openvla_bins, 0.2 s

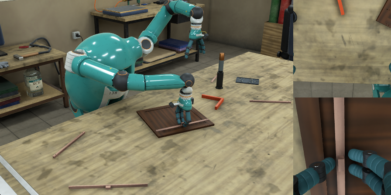R 182 126 1641, -2 88 48, -41 -44 80, 17, tips 0 -18 144, 12 16 146, -12 16 146. L 281 -258 1921, 1 91 41, -73 29 -62, 126, tips 0 75 145, 12 -74 147, -12 -74 147. Base. Camera 813, -1 -91 -41

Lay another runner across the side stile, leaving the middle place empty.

128 128 128 128 128 128 43 128 129 128 128 129 128 128 129 128 128 128 128 128 128 128 255 128 128 128 128 128 128 128 128 128 128 128 128
